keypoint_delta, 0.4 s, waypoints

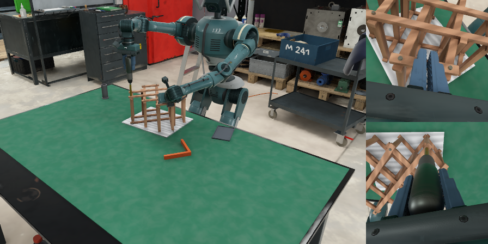R -275 488 1620, -1 100 0, -93 -1 36, 34. L -85 635 1523, -25 52 82, 96 1 28, 4. Base. Camera 821, 0 44 90, 100 -1 0

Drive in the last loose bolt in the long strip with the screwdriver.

R498506500470499511533499487 L498504499508502501499503499 B500500500
